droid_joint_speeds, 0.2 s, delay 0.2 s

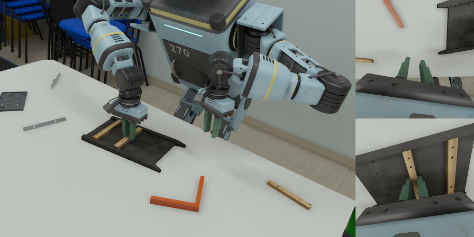R joints 134 -1 -123 87 -74 58 -109, 477 38 783, 1 1 -100, 16 -99 0, 15. L joints 100 68 -66 131 87 -98 46, 392 298 882, 0 0 -100, -26 -97 0, 26. Torso joints 356. Base. Camera 1223 771 1461, -70 -51 -50, -62 78 8

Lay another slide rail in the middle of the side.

[0.00, 0.00, 0.00, 0.00, 0.00, 0.00, 0.00, 1.00, 0.00, 0.00, 0.00, 0.00, 0.00, 0.00, 0.00, 0.76, 0.000, 0.000, 0.000, 0.00]
